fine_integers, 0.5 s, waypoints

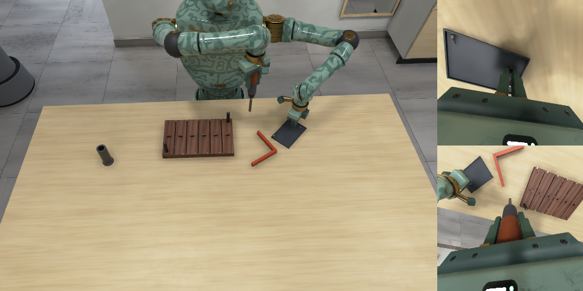R 438 120 295, 1 0 -100, 50 -87 0, 34. L 424 333 15, 0 0 -100, -81 59 0, 7. Base. Camera 1361 -21 1190, -58 0 -82, 2 100 -1
43841,12044,29512,30338,8153,82,3400,42386,33336,1501,14237,-27964,7,740,0,0,0

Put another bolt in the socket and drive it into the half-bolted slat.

43825,12045,29617,30327,8150,87,0,42303,33409,1357,14239,-27989,30,33,-8,-3,0
